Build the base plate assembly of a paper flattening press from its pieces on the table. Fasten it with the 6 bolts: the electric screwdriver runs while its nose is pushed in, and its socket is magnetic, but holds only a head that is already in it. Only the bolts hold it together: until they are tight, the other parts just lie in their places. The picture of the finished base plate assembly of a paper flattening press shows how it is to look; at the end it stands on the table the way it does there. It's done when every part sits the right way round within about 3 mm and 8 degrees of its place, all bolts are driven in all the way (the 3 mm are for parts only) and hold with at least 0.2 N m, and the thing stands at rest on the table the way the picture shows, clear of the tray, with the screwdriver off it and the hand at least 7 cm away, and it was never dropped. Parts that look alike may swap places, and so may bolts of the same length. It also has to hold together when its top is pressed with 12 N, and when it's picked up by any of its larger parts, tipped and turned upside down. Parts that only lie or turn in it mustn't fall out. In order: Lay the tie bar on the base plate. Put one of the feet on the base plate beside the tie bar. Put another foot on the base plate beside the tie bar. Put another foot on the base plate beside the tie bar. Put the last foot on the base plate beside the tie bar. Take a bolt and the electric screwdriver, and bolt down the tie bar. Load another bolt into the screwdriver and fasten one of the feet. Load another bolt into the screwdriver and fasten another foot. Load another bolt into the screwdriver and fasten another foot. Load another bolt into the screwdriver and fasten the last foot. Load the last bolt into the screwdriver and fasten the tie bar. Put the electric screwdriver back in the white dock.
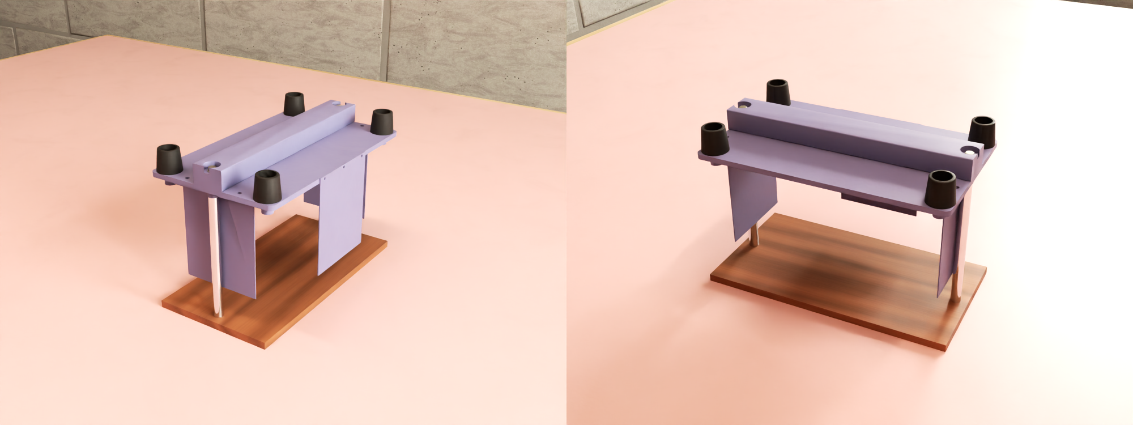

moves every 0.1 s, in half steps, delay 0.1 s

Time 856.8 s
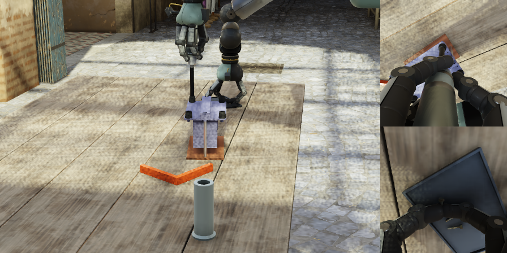C517 R530645783499600500400499509000t500492629i523591638m500504631r477591638e590529783 L498584687499600499566501575024t500517644i523502644m500475647r477504642e517480622

hold
Li500497501
hold
Li500498501
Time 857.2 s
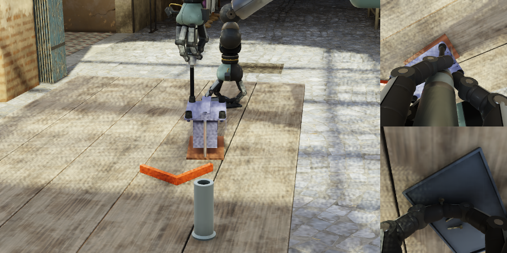C517 R530645783499600500400499509000t500492629i523591638m500504631r477591638e590529783 L498584687499600499566501575024t500517644i523501644m500475647r477504642e517480622

Lr500499501
hold
hold
hold
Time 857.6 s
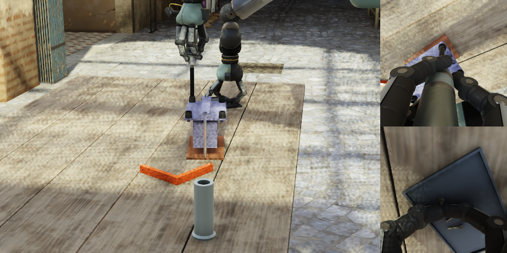C517 R530645783499600500400499509000t500492629i523591638m500504631r477591638e590529783 L498584687499600499566501575024t500517644i523501645m500475647r477503643e516480622

Lm500522492
hold
hold
hold
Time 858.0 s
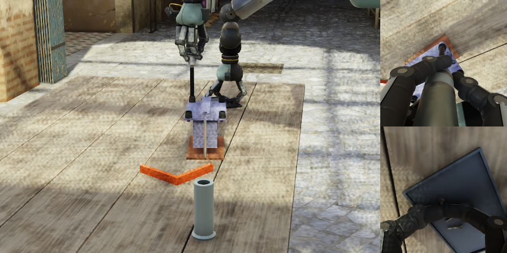C517 R530645783499600500400499509000t500492629i523591638m500504631r477591638e590529783 L498584687499600499566501575024t500517644i523501645m500475647r477503643e516480622

hold
hold
hold
hold
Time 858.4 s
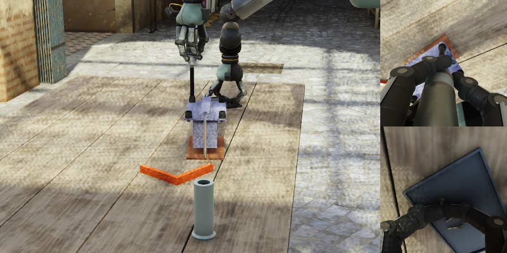C517 R530645783499600500400499509000t500492629i523591638m500504631r477591638e590529783 L498584687499600499566501575024t500517644i523501645m500475647r477503643e516480622

hold
hold
Lm500523492
hold
